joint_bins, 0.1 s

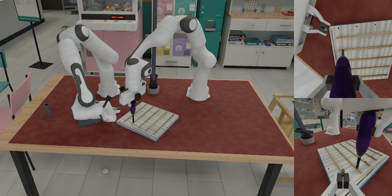R joints -42 41 38 129 43 75 29, 456 -210 107, -42 89 -16, 91 42 0, 2. L joints 70 25 -24 110 17 48 -89, 472 -107 177, -3 -3 -100, -81 59 1, 35. Camera 1731 66 973, -86 -6 -51, -7 100 0

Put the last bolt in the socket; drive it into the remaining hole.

128 128 128 128 128 128 128 0 128 128 128 128 128 128 128 81
